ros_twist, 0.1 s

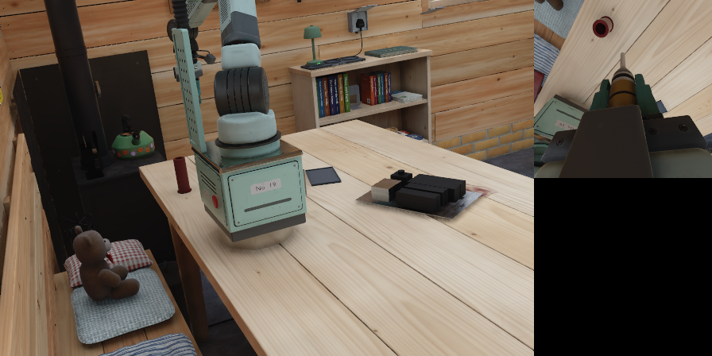R -7 451 290, 0 0 -100, 64 77 -1, 36. Camera -417 -1296 622, 32 89 -33, 92 -37 -11

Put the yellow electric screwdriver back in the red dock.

twist: {linear: {x: -0.189, y: 0.024, z: 0.003}, angular: {x: -0.01, y: -0.01, z: 0.42}}
gripper: {position: 0.000}
